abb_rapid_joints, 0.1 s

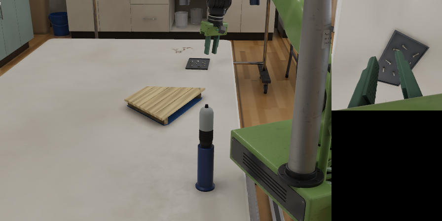R joints 9 56 78 10 45 -28, 1023 -120 819, 5 11 -99, -21 97 10, 30. Torso joints 619. Base. Camera -717 714 1381, 86 -31 -39, -35 -94 -2
MoveAbsJ [8.9,56.3,77.6,9.9,44.7,-27.6], vmax, fine, tool0;
g_MoveTo 30.0;
Set_torso [619.5];
Set_base [0.0,0.0,0.0];

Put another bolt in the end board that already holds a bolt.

MoveAbsJ [8.1,59.2,70.8,5.3,48.6,-15.2], vmax, fine, tool0;
g_MoveTo 29.5;
Set_base [-0.1,-0.1,0.0];
